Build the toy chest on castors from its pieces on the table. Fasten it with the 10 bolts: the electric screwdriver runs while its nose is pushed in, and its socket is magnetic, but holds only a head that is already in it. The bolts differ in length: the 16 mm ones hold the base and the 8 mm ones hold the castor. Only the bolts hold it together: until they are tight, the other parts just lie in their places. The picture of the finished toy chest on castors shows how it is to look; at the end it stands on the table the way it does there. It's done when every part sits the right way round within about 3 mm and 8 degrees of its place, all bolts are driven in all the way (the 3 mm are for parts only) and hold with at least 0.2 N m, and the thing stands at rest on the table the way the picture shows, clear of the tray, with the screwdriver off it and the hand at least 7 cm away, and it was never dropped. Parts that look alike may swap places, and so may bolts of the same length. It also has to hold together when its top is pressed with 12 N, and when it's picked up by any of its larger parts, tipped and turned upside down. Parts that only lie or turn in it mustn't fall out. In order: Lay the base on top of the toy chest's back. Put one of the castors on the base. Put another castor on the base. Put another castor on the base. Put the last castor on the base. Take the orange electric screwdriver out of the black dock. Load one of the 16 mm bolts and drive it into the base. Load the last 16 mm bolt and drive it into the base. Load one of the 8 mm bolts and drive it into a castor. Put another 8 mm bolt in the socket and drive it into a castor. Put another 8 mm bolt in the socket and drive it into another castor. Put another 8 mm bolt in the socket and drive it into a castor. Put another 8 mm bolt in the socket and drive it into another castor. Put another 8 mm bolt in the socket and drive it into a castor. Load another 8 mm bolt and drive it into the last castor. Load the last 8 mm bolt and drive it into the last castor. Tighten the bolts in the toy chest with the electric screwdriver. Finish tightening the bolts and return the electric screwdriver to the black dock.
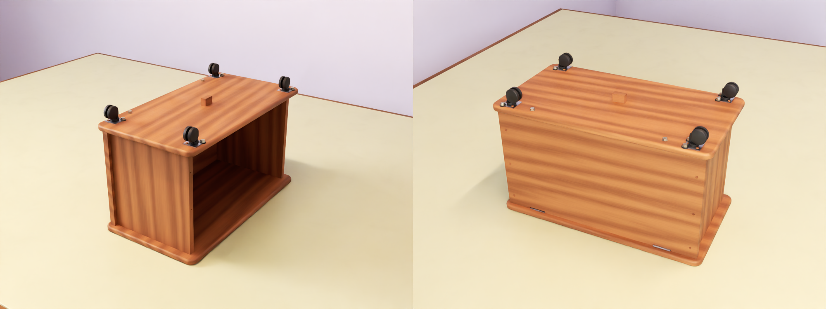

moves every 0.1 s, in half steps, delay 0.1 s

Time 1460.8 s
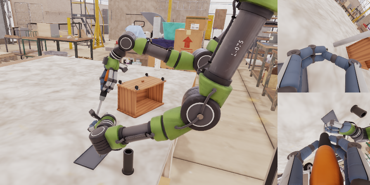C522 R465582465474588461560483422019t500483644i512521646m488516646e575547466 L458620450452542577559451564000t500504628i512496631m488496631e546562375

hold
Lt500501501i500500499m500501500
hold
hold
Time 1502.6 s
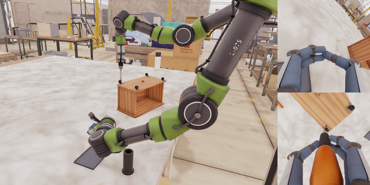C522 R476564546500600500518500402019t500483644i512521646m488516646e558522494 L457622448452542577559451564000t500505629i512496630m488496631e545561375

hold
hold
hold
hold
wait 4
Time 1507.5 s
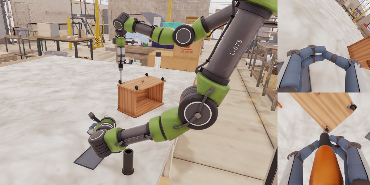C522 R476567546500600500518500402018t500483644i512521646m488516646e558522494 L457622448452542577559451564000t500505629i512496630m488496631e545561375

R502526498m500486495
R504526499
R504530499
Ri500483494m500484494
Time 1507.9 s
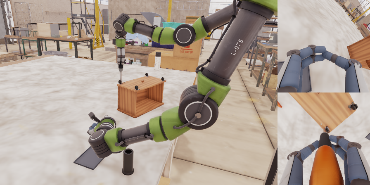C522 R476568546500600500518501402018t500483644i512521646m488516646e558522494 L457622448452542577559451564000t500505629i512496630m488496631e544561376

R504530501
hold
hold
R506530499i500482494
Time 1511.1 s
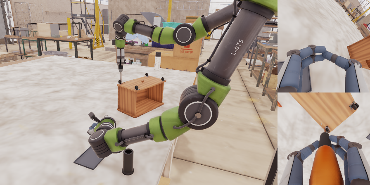C522 R476569546499600501518501402018t500483644i512521646m488516646e558521494 L457622448452542577559451564000t500505629i512496630m488496631e544561376

R507532497t500515494i500486496m500488495
R507528497t500505498i500495499m500496499
R507526497t500499500i500501500m500501500
R506522499t500498500i500502500m500502500
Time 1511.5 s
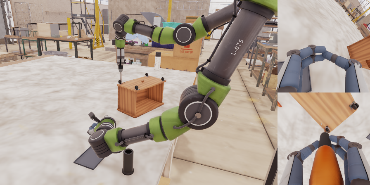C522 R476569546499600501518501402019t500483644i512522646m488516646e558521494 L457622448452542577559451564000t500505629i512496630m488496631e544561376

Rt500497500i500503500m500503500
R509520498t500497500i500503500m500504500
hold
Rt500498500m500503500
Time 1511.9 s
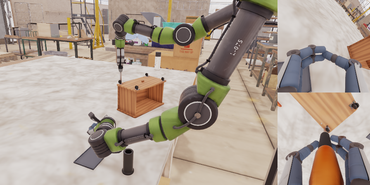C522 R476569546499600500518501402026t500479644i512525646m488520646e558522494 L457622448452542577559451564000t500505629i512496630m488496631e544561376

R509524498t500497501i500499500m500504500
Rt500497501
Rt500497501
R508522500499500496500
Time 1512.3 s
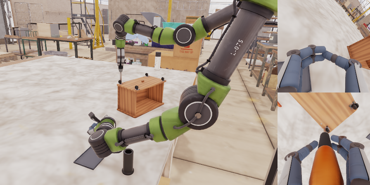C522 R476569546499600501518501402031t500476645i512526646m488524646e558522494 L457622448452542577559451564000t500505629i512496630m488496631e544561376

R510520500499500494500
R510520500500500492500
R511520498500500492500t500503500i500496500m500496500
R511520498t500504500i500495500
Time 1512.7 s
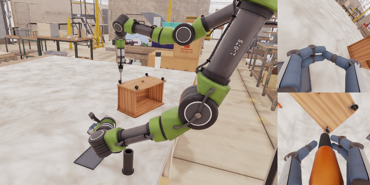C522 R476569547501600501518500402033t500475645i512525646m488525646e558521494 L457622448452542577559451564000t500505629i512496630m488496631e544561376

Rt500504500m500495500
Rt500504500i500495500m500495500
R509518498500500498500t500504500i500501500m500501500
Rt500504500i500501500m500501500
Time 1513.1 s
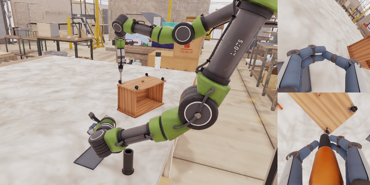C522 R477569546503600501518500402025t500479645i512521647m488521647e557520494 L457622448452542577559451564000t500505629i512496630m488496631e544561376

Rt500503499i500496499m500496499
Rt500510496i500489497m500488497
R507520497t500518492i500483494m500482494
Rt500520491i500482494m500481493
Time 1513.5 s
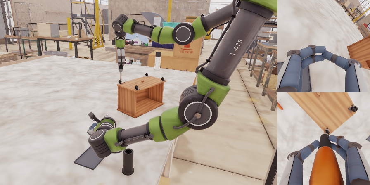C522 R477569546503600501518500402022t500482645i512521647m488520647e557521494 L457622448452542577559451564000t500505629i512496630m488496631e544561376

Rt500520491
Ri500483494
hold
hold
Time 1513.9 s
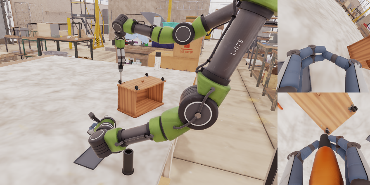C522 R477569546503600501518500402020t500482645i512519646m488519646e557520494 L457622448452542577559451564000t500505629i512496630m488496631e544561376

R508518500
hold
hold
hold
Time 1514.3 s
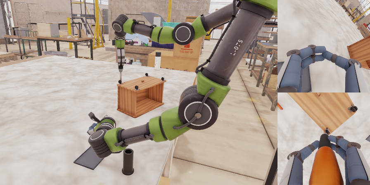C522 R477569546503600501518500402020t500482645i512519646m488519646e557520494 L457622448452542577559451564000t500505629i512496630m488496631e544561376

hold
hold
hold
hold
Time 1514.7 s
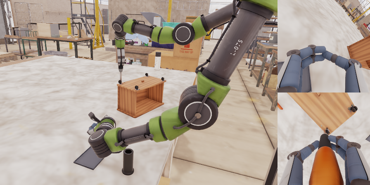C522 R477569546503600501518500402020t500482645i512519646m488519646e557521494 L457622448452542577559451564000t500505629i512496630m488496631e544561376

hold
R506514499
R506476501
R504432503
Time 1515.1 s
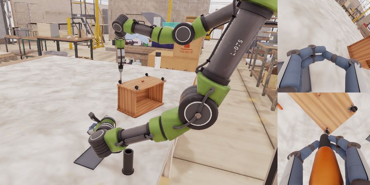C522 R477569546503600501518500402020t500482645i512519646m488519646e557521494 L457622448452542577559451564000t500505629i512496630m488496631e544561376

R499414504
R496416501
R499448496
R501472496
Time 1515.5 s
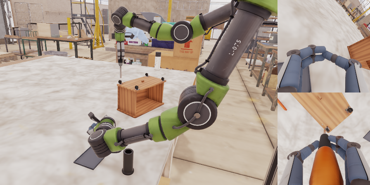C522 R476559547504600501518500402020t500482645i512519646m488519646e556518495 L457622449452543577559451564000t500505629i512496630m488496631e545561375

hold
hold
R502498500
hold
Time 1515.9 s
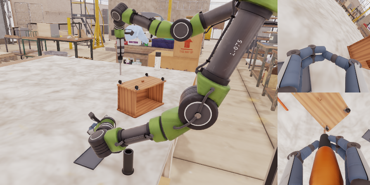C522 R476556547504600501518500402020t500482645i512519646m488519646e555516495 L457622448452542577559451564000t500505629i512496630m488496631e545561375

hold
hold
hold
hold
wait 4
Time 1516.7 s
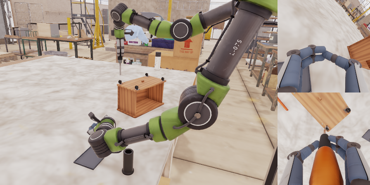C522 R476556547504600501518500402020t500482645i512519646m488519646e555516495 L457622448452542577559451564000t500505629i512496630m488496631e545561375

hold
hold
hold
hold
hold
hold
hold
hold
hold
hold
hold
hold
Rm500482493
hold
hold
hold
hold
hold
Ri500483493
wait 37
Rt500519492
hold
hold
hold
hold
hold
hold
hold
hold
hold
hold
hold
R504492499 L503498496496500497500
R504484499 L506500491489498494500
R501478482495498503500 L510504482474498485500t500501500i500499500m500499500
R494476458490496508500 L514508470458496474500
R489486422483492513500 L516512458442494464500t500509500i500491500m500491499
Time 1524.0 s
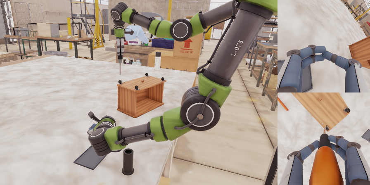C522 R476554546504600500518500402020t500482645i512519646m488519646e555516495 L458623447454549574557453567000t500505629i512496630m488496631e547562375

R482496393478488518500 L518516449431492458500t500506500i500496500m500496499
R481506376473486521500 L519518445425492455500t500508500i500492500m500492500
R485510369473484523500 L521520443424490453500t500503500i500497500m500497500
R489510369471484523500 L521520445422490452500t500509500i500490500m500490500
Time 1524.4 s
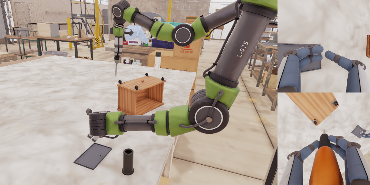C522 R472553530494599489525491404020t500482645i512519646m488519646e557523490 L461626439466581548546469583005t500512629i512490630m488490630e551563374

R489510369471484523500 L521520445422490452500
R487508377471486521500 L521522447422490452500
R486508385474486519500 L520528451424490453500
R489506410479490516500 L517534463440492464500
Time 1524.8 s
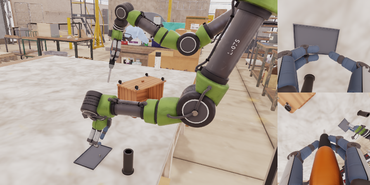C522 R469556508483595473535480409020t500482645i512519646m488518646e562531483 L464631429490599505537499593022t500520629i512481630m488481630e543560379

R492502435484492511500 L510538478462496476500
R499500463491496506500 L508536489
R501496482 L503526494
hold
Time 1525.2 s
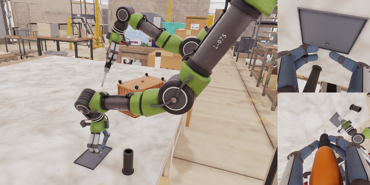C522 R466557495478590462542474413020t500482645i512519646m488518646e564535479 L466638423507597477535519592023t500521629i512480630m488480630e532555386

hold
R504496501 L502500500
hold
hold
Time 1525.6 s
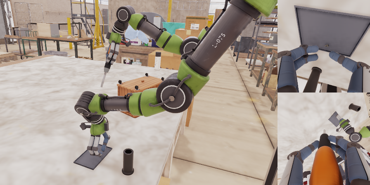C522 R466557494477590462542474413020t500482645i512519646m488518646e564535479 L466640423507597477535519592023t500521629i512480630m488480630e532555386

hold
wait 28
L504500501t500495500i500505500m500505500
L504504499500502502500
L504510499500504502500t500495500i500505500m500505500
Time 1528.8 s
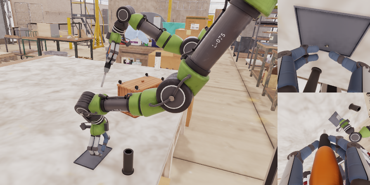C522 R466557494477590462542474413019t500482645i512519646m488518646e564535479 L466640423507597477535519592019t500519629i512482631m488482630e532555386

L504512499t500496500i500505500m500505500
L502512498500504500500t500498499i500501499m500501499
L502510498t500496498i500503499m500503499
L502508498t500495497i500504498m500504498
